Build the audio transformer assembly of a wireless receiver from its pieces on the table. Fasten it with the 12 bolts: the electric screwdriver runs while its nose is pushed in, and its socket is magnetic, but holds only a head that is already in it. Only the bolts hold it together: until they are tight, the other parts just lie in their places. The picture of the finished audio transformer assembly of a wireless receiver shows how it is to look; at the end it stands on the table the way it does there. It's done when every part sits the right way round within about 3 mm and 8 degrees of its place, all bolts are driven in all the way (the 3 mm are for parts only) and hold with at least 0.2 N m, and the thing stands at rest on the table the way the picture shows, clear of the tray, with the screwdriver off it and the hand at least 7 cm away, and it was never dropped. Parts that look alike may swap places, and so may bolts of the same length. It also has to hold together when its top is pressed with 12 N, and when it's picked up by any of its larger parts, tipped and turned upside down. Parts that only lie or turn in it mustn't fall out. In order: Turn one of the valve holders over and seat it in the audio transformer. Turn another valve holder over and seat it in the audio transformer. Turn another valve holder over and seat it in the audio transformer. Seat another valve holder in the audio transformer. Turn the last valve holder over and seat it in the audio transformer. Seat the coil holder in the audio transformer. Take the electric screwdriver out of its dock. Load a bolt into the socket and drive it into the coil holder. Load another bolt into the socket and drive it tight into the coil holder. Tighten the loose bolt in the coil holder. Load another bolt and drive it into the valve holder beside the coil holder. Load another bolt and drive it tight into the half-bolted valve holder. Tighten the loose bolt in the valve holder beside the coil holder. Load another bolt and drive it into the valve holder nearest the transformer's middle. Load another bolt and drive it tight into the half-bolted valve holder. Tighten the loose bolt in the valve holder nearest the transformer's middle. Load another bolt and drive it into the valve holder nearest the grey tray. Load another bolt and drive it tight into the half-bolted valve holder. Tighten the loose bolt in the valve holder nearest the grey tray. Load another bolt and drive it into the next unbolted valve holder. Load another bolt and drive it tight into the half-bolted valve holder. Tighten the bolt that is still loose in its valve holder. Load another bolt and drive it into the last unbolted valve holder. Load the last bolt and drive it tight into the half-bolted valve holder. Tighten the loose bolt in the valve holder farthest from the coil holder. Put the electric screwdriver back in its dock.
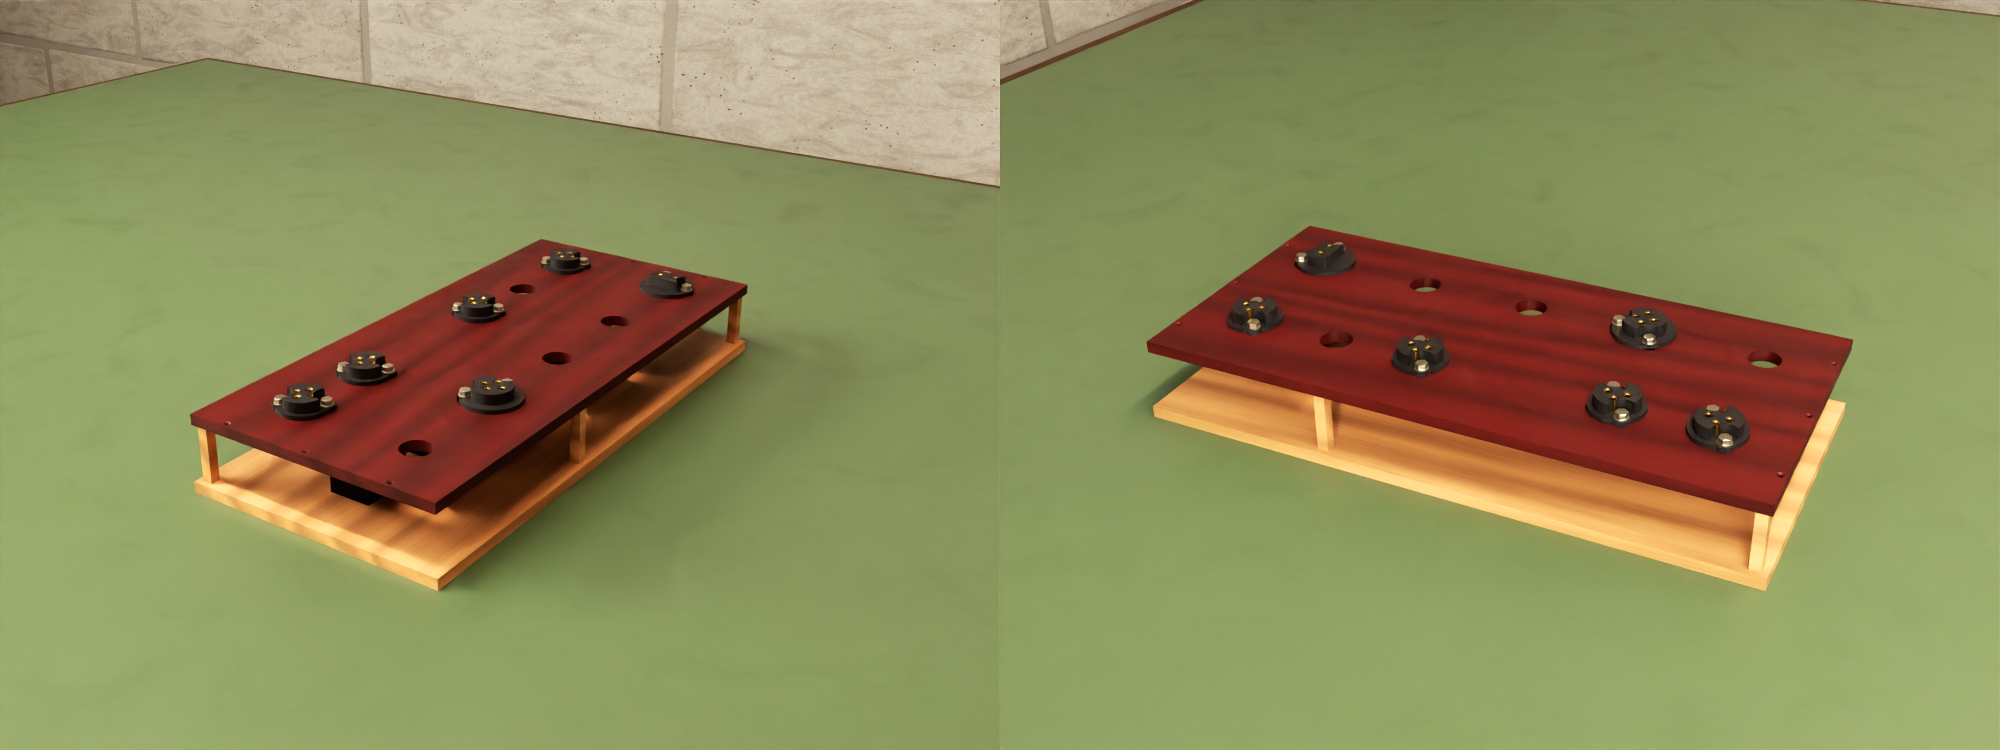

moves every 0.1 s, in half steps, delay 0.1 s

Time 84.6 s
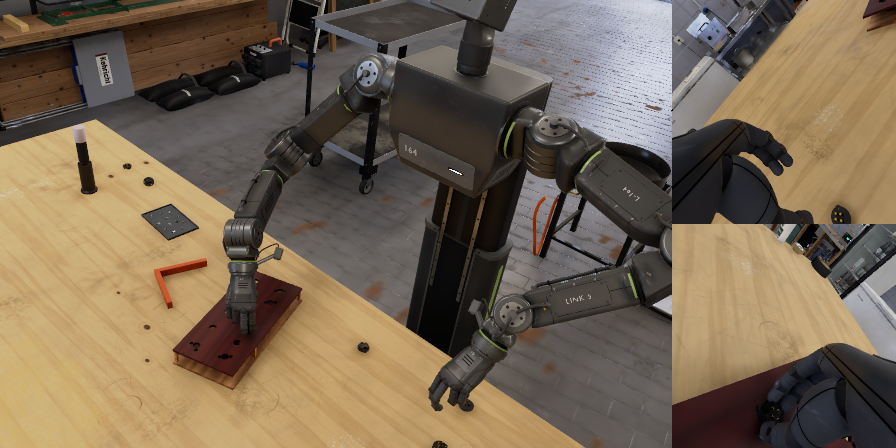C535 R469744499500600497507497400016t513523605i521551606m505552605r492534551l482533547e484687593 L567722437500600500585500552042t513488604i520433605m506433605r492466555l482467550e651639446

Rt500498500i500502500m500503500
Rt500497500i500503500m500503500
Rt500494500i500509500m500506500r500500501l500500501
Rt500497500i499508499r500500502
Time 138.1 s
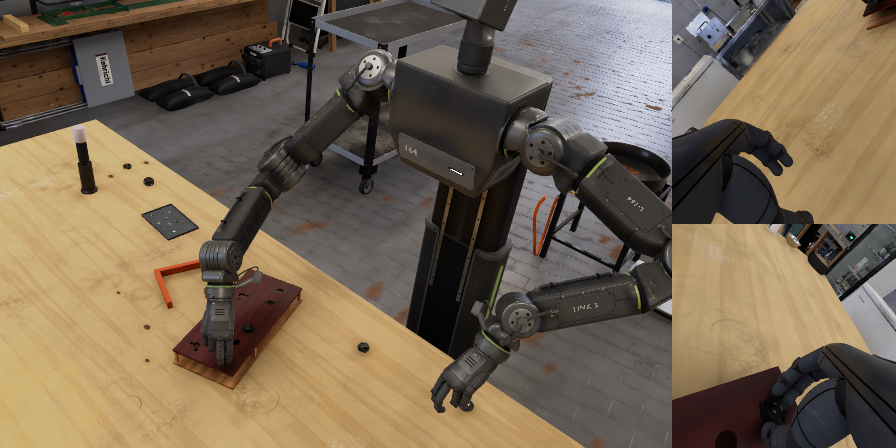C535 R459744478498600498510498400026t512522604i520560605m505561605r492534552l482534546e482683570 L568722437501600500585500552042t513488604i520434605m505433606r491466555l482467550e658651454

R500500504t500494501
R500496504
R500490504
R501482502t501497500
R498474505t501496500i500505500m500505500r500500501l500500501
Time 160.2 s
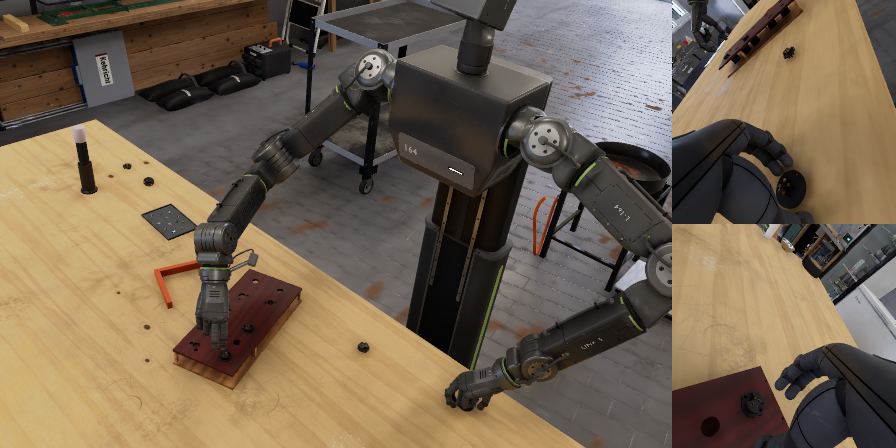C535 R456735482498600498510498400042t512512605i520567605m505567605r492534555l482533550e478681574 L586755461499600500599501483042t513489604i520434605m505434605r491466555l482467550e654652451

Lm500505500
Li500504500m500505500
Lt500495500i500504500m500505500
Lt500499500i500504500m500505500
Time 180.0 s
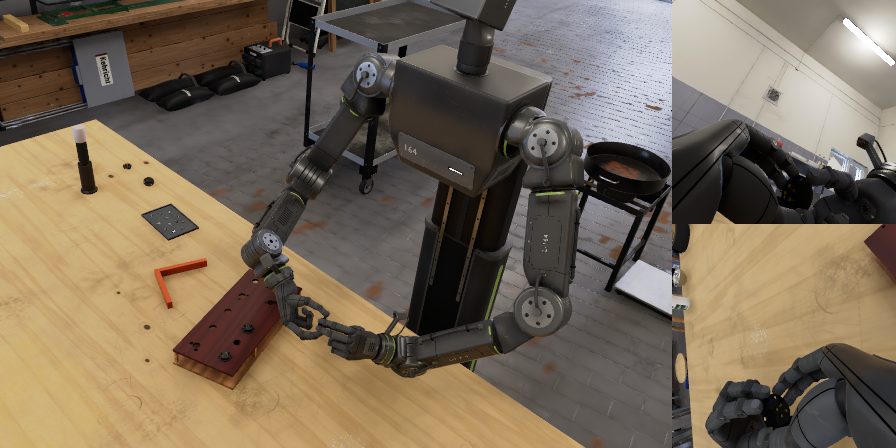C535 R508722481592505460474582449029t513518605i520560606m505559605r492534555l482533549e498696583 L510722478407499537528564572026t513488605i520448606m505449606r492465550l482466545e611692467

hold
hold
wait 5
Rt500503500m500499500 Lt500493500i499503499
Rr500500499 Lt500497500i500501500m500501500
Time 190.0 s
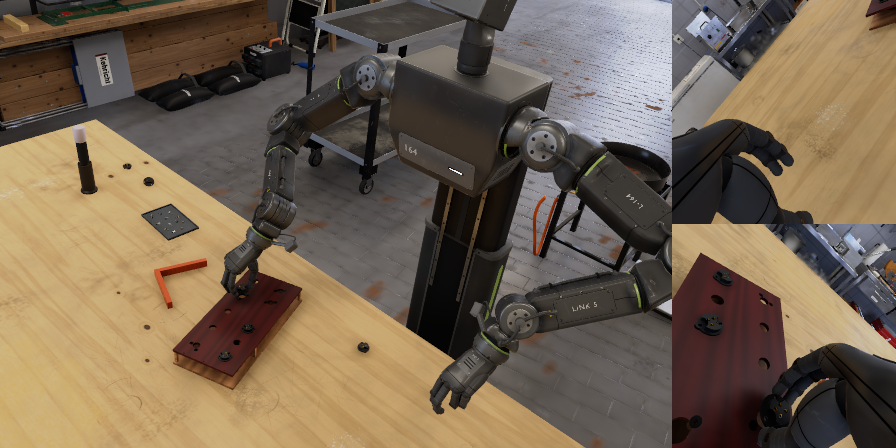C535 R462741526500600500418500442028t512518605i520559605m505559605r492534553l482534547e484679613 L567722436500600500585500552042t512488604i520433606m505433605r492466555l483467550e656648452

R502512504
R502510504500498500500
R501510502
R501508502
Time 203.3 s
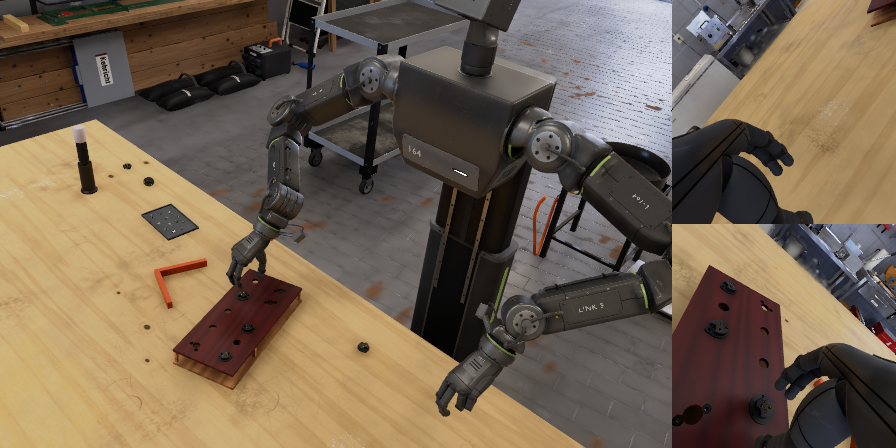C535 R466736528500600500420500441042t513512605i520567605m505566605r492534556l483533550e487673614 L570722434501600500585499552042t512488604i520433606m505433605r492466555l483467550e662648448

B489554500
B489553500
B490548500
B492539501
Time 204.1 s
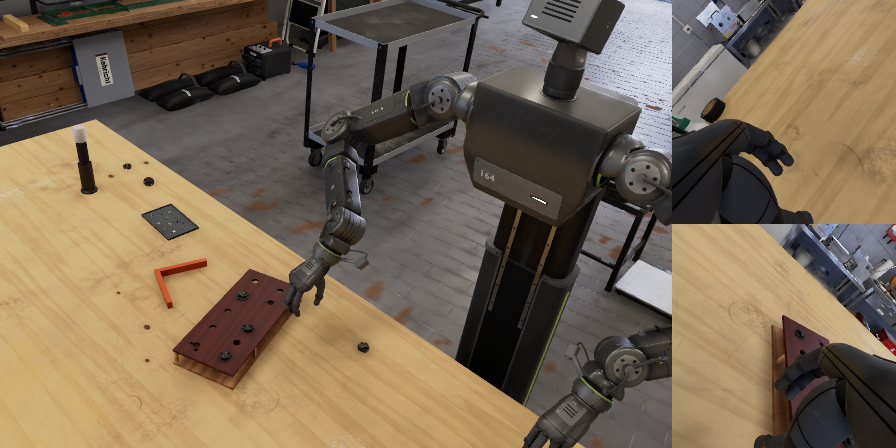C535 R500735507499600501420499441042t513512605i520567605m505566605r492534556l483533550e517673595 L604722413500600501585500552042t512488604i520433606m505433605r492466555l483467550e692648430

hold
hold
hold
hold
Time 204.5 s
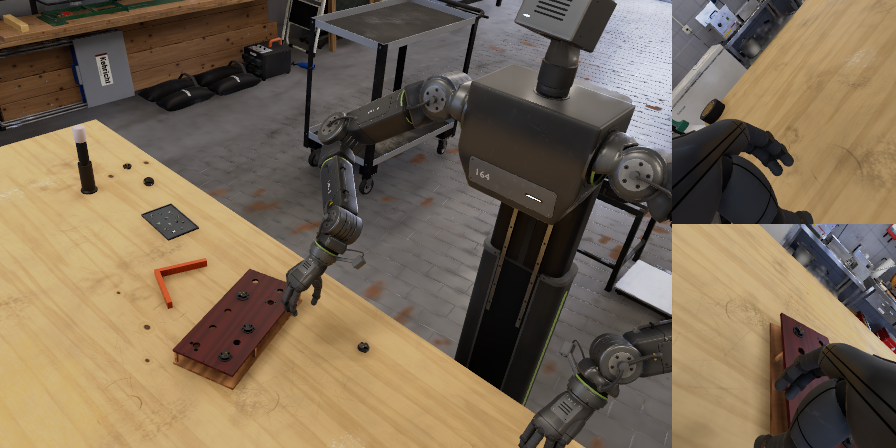C535 R499735507499600500420500441042t513512605i520567605m505566605r492534556l483533550e517673595 L603722414500600500585499552042t512488604i520433606m505433605r492466555l483467550e692648430

hold
hold
hold
hold
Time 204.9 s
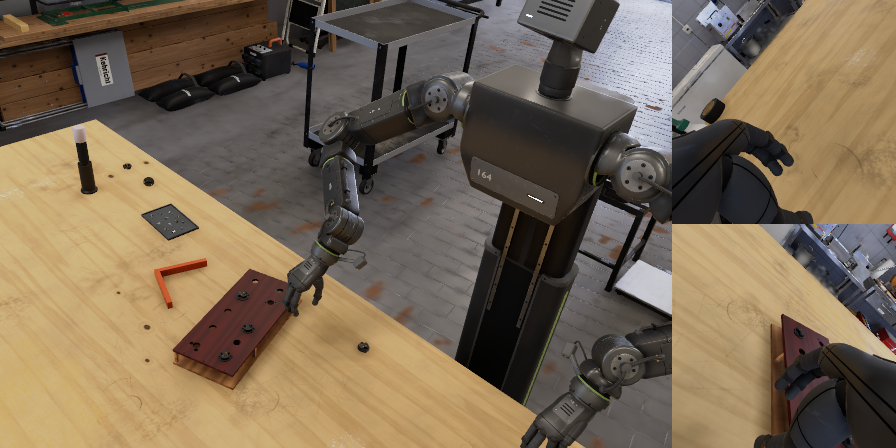C535 R499735507499600500420500441042t513512605i520567605m505566605r492534556l483533550e517673595 L603722414500600500585500552042t512488604i520433606m505433605r492466555l483467550e692648430

hold
hold
hold
hold
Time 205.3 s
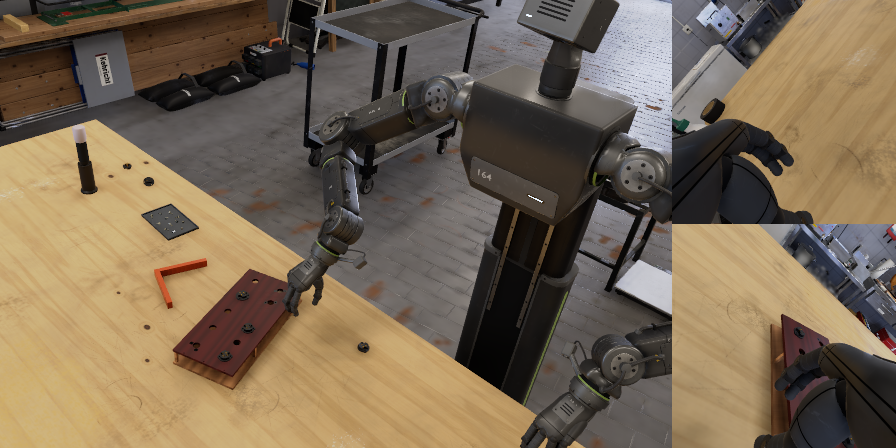C535 R499735507499600500420500441042t513512605i520567605m505566605r492534556l483533550e517673595 L603722414500600500585500552042t512488604i520433606m505433605r492466555l483467550e692648430

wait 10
R506500499
R520504494496498500500
R542510485491496500500
R571518477487496500500
R595524471485498501500
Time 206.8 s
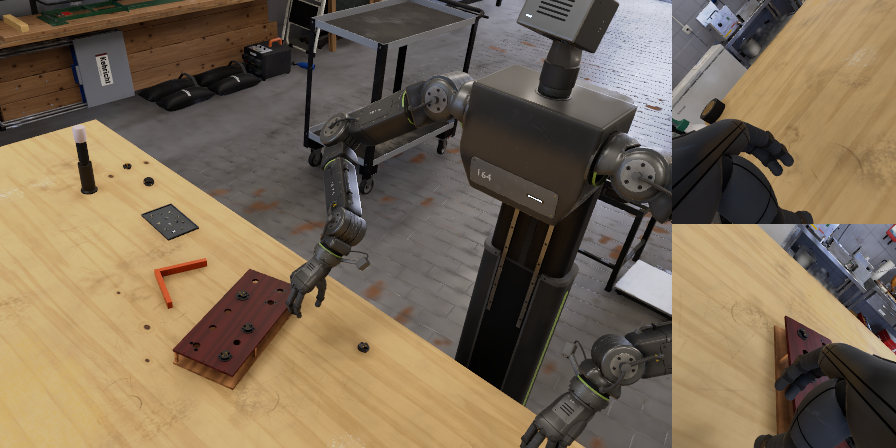C535 R501736507499600499420499440042t513512605i520567605m505566605r492534556l483533550e518675595 L603722414500600500585500552042t512488604i520433606m505433605r492466555l483467550e692648430

R612530474489502501500
R614532482496510502500
R607532494504520500500
R594530503509524500500
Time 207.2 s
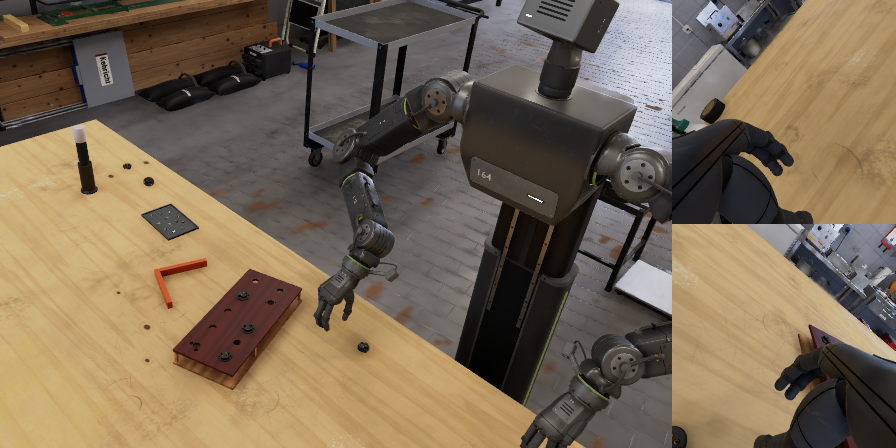C535 R519741501499600492420494441042t513512605i520567605m505566605r492534556l483533550e528685593 L603722414500600500585500552042t512488604i520433606m505433605r492466555l483467550e692648430

R574526509511522499500e571550477
R552518509509516500500
R528510506e538522492
hold
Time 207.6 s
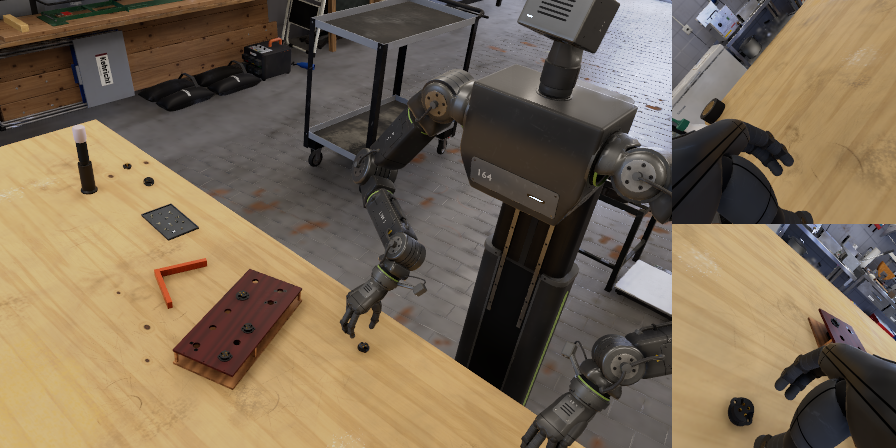C535 R533745502498600498413497451042t513512605i520567605m505566605r492534556l483533550e539693590 L603722414500600500585500552042t512488604i520433606m505433605r492466555l483467550e692648430

hold
R502500504502500499500
hold
R501498502
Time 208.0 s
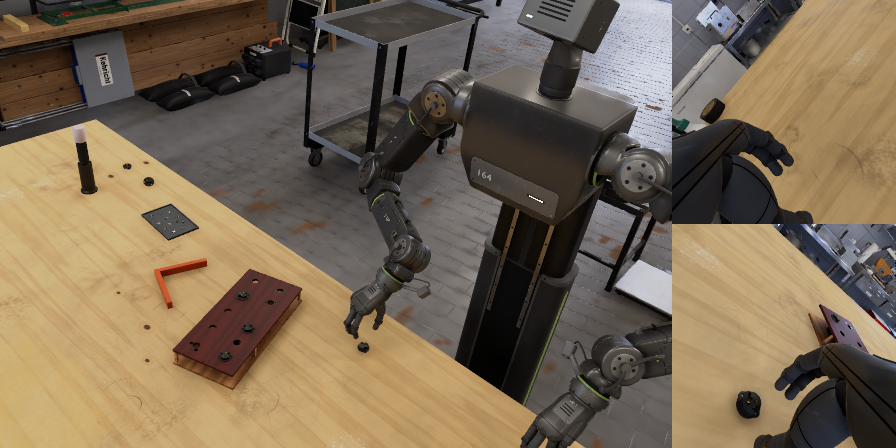C535 R534746502498600499412498452042t513512605i520567605m505566605r492534556l483533550e542695589 L603722414500600500585500552042t512488604i520433606m505433605r492466555l483467550e692648430

hold
hold
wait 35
R499504498
R500510491e514508493
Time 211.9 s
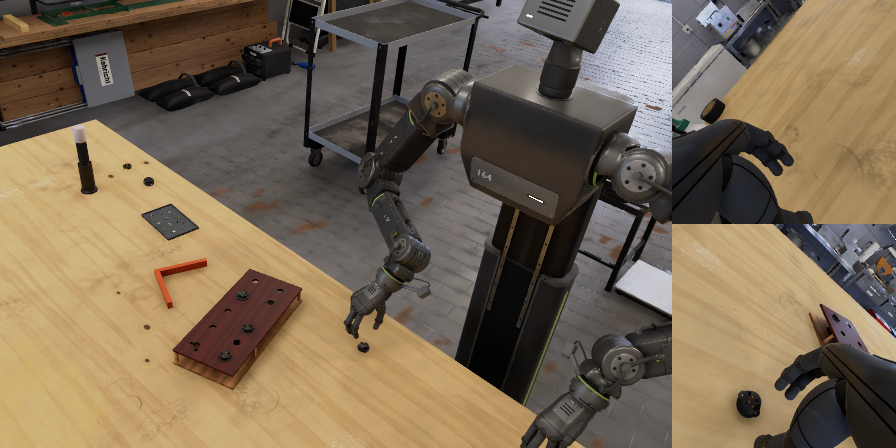C535 R534746502499600500412498452042t513512605i520567605m505566605r492534556l483533550e542695589 L603722414500600500585500552042t512488604i520433606m505433605r492466555l483467550e692648430

R501518484e527516486
R501524479e540522482
R499526480e540520482
R497526486e536516486
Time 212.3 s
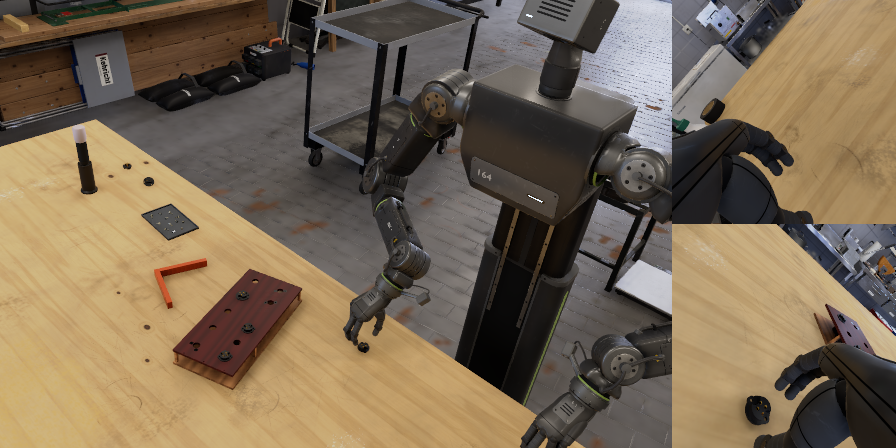C535 R534749499499600500412499452042t513512605i520567605m505566605r492534556l483533550e545697587 L603722414500600500585500552042t512488604i520433606m505433605r492466555l483467550e692648430

R496526493
R499524498
R500518500
R501514502
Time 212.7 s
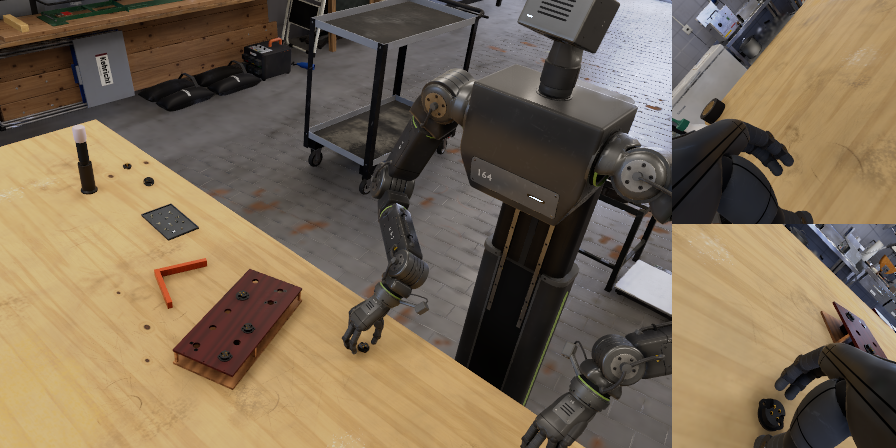C535 R533753498499600500412499452042t513512605i520567605m505566605r492534556l483533550e550699585 L603722414500600500585500552042t512488604i520433606m505433605r492466555l483467550e692648430

R501510502
hold
R501504502
hold
hold
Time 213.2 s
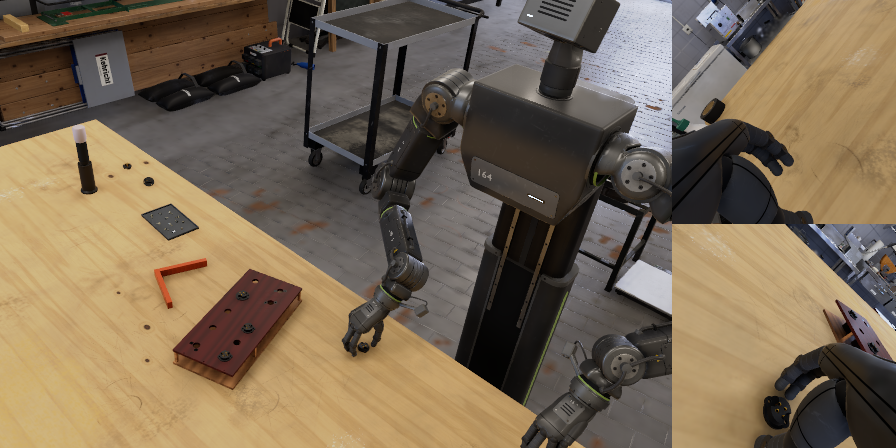C535 R534755498499600500412499452042t512512604i520567605m505566605r492534556l483533550e550699585 L603722414500600500585500552042t512488604i520433606m505433605r492466555l483467550e692648430

hold
hold
Rt500501500
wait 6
R501500502
R501498502
R501494502t501500501
R502490504
R500490504
R500492504t500500499
R499494503
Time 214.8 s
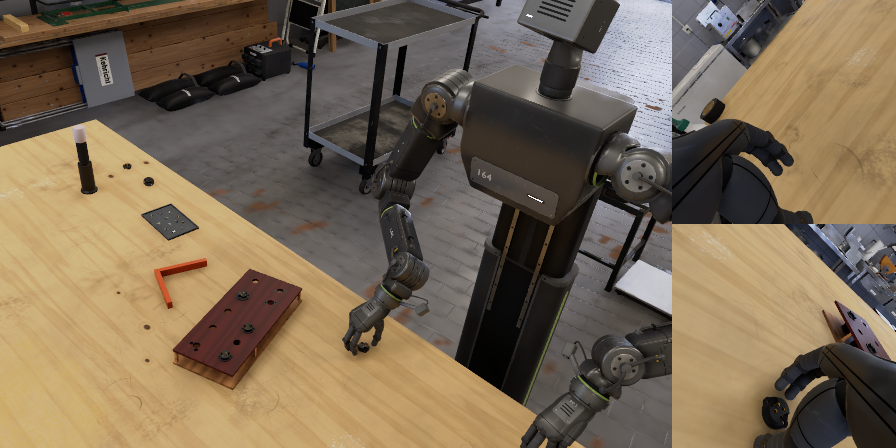C535 R534754498499600500412499452042t513512605i520567605m505566605r492534556l483533550e550699585 L603722413500600500585500552042t512488604i520433606m505433605r492466555l483467550e692648430

hold
hold
Rt500503500i500497500m500497500
Rt500505500i500495500m500495500
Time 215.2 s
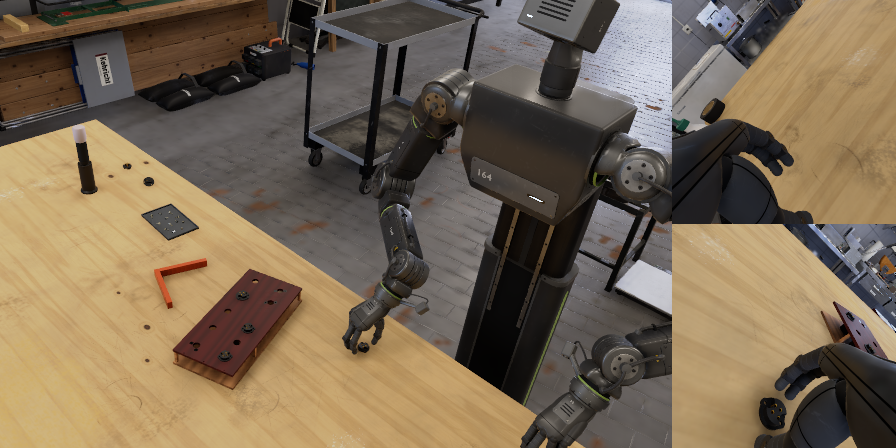C535 R534753498499600500412499452042t513512604i520567605m505566605r492534556l483533550e550699585 L603722413500600500585500552042t512488604i520433606m505433605r492466555l483467550e692648430

Ri500495500m500495500
Rt500504500i500495500m500495500
Rt500503500i500495500m500495500
Rt500503500i500495500m500495500
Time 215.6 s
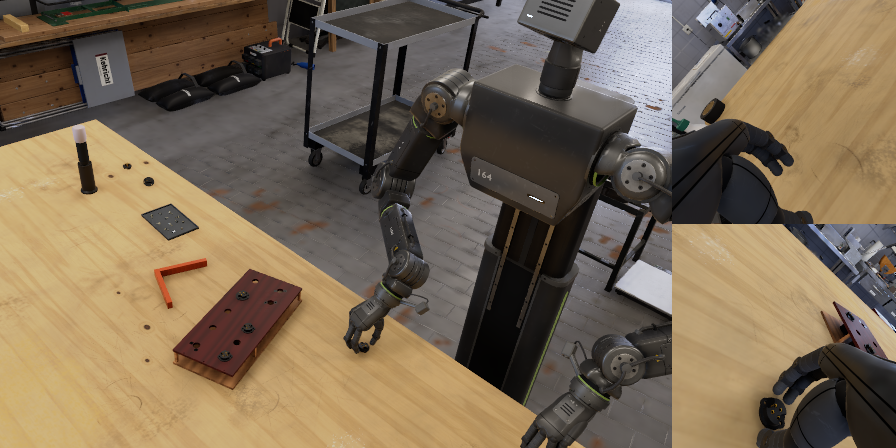C535 R534753498499600500412498452030t513517604i520560605m505560605r492534556l483533550e550699585 L603722414500600500585500552042t512488604i520433606m505433605r492466555l483467550e692648430

Rt500503500i500495500m500495500
Rt499504500i500495500m500495500
Ri500494500m500495500
Rt500504500i500494500m500495500
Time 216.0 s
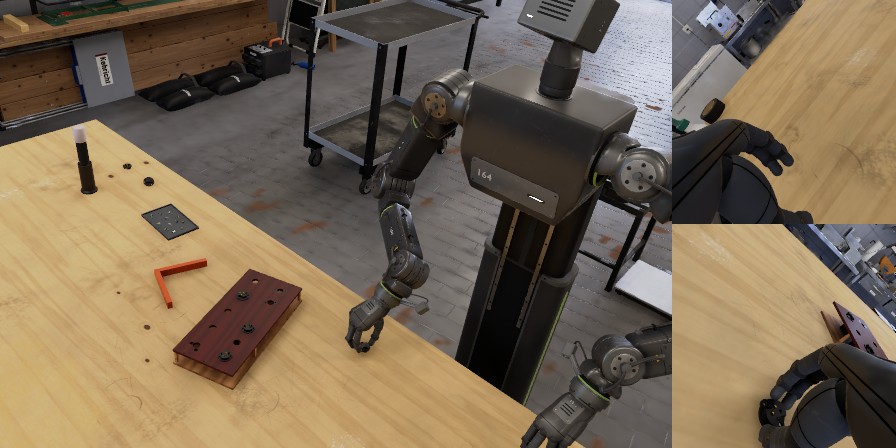C535 R534753498499600500412498452021t513521604i520555606m505554606r492534556l483533550e550699585 L603722414500600500585500552042t512488604i520433606m505433605r492466555l483467550e692648430

Rt500502500i500498499m500499499
Rt501507498i499498498m500498498r500500499l500500499
Rm500498498r500500497l500500498
Rt501508498i499496499m500496499
Rt501508499m500494499l500500498
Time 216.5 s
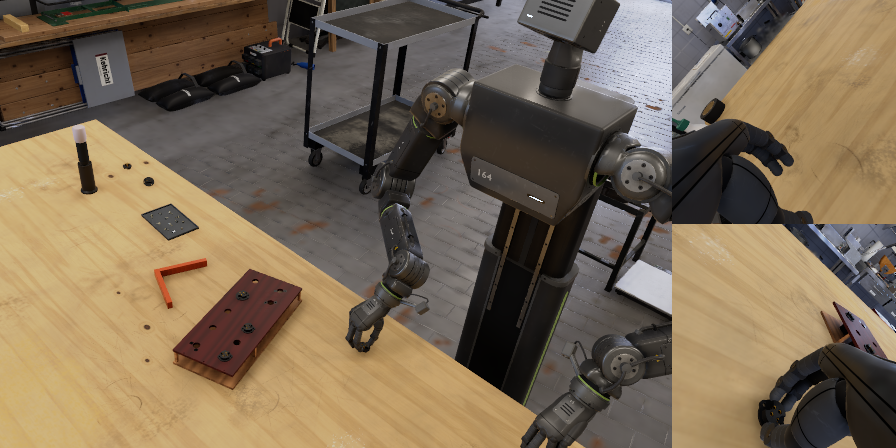C535 R534753498499600500412498452018t513522604i520552605m505553605r492534554l483533549e550699585 L603722414500600500585500552042t512488604i520433606m505433605r492466555l483467550e692648430

Rt501509498i499495499m500494498r500500498l500500498
Rt501510498i499495499m500494498r500500498
Rt501512497i499494499m499493497r500500498l500500498
Rr500500498
Rr500500498l500501498
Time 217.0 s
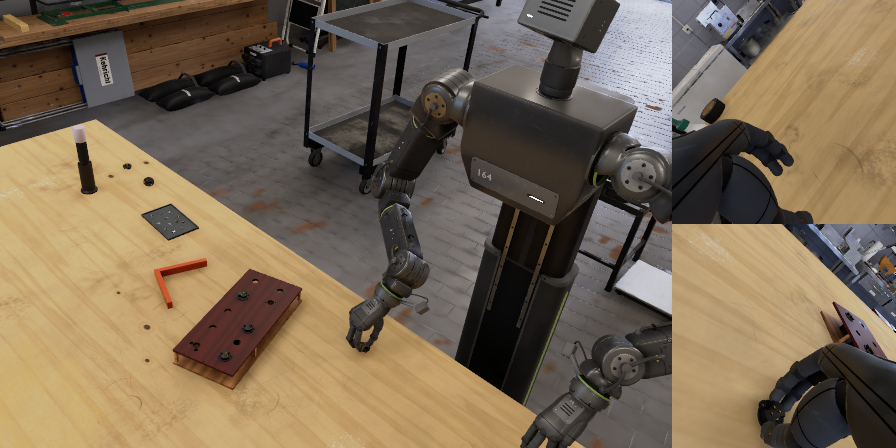C535 R534753498498600500412498452016t513523604i520552605m505552605r492534551l482533546e550699585 L603722414500600500585500552042t512488604i520433606m505433605r492466555l483467550e692648430

Rr500500498
Rl500501498
Rr499501498
Rl500501499
hold
Rr500501499
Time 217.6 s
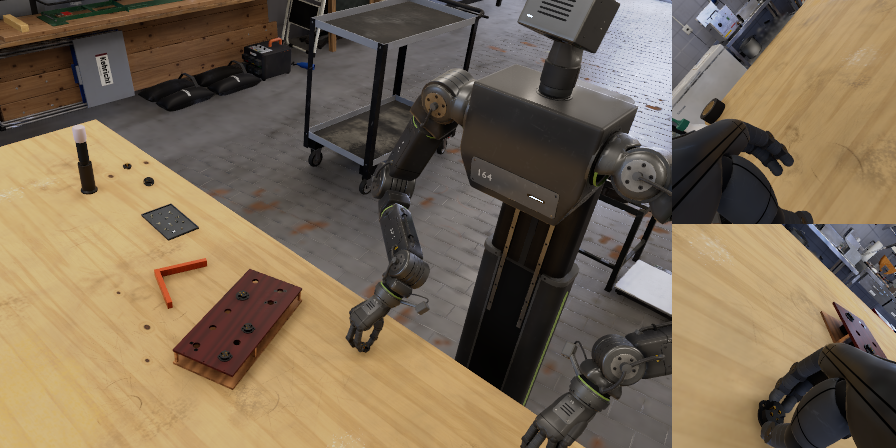C535 R534753498499600499412498452016t513523604i520551605m505552605r491535547l482535543e550699585 L603722414500600500585500552042t512488604i520433606m505433605r492466555l483467550e692648430

hold
Rt501510498i500495499m500494498r500501499
Rt501508498i500496499m500495498
R501498502t500507499i500497499m501496499r500501500
R501496502t500506499r500500501
R501490502t500505499i499498499l500500501e514502502
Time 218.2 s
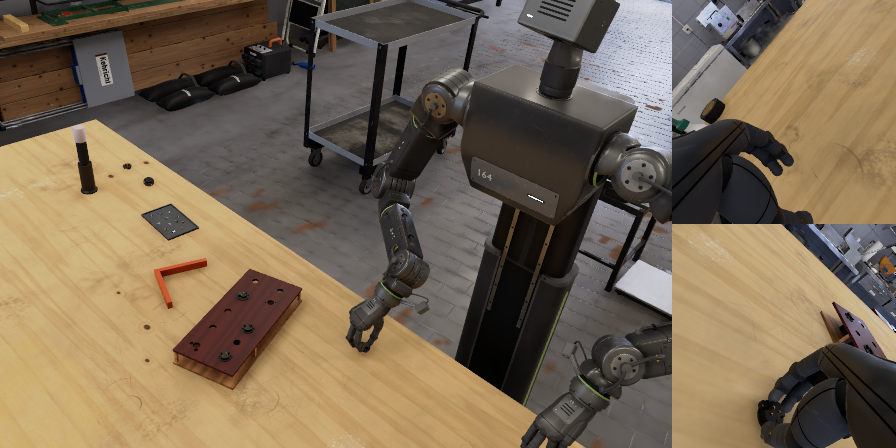C535 R534753498498600499412498452016t513523604i520551606m505552606r492536547l482535543e550699585 L603722414500600500585500552042t512488604i520433606m505433605r492466555l483467550e692648430

R501482502t501505499r500499502
R499474503m499497498l500499502e522504504
R499470503t501504499r500500502
R501470502e523506502
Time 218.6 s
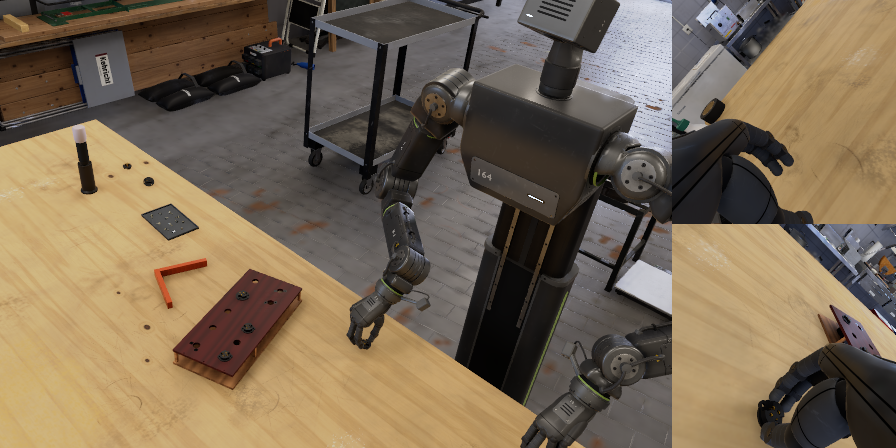C535 R534750498499600499412499452017t512522605i520552605m505552606r492535549l482534545e552699585 L603722414500600500585500552042t512488604i520433606m505433605r492466555l483467550e692648430

R501478502i500498500r500500501
Rm500498499
Rr500499501l500500501
hold
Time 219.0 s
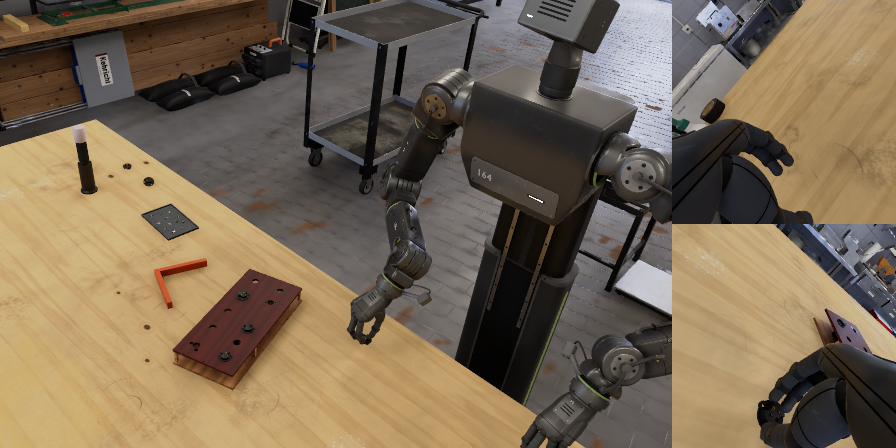C535 R534746498499600500412499452017t513522604i520552606m505552605r492535550l482534545e555700586 L603722414500600500585500552042t512488604i520433606m505433605r492466555l483467550e692648430

hold
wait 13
Rm500498500
Ri499498499
hold
